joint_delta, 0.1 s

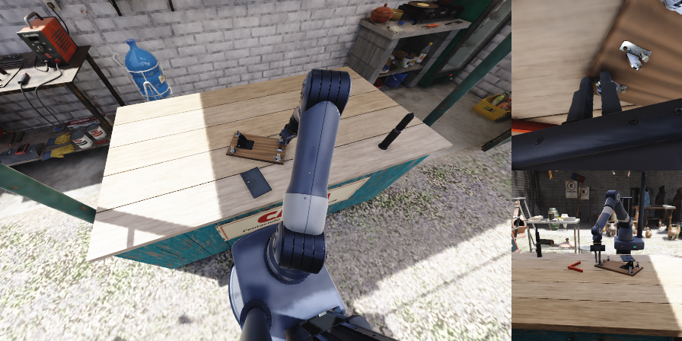R joints 28 54 76 16 38 -50, 579 -229 793, 27 5 -96, -19 98 0, 13. Torso joints 455. Base. Camera 10 130 1469, 54 -18 -82, -31 -95 0

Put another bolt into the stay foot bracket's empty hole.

R500488501496510504500 B500500500
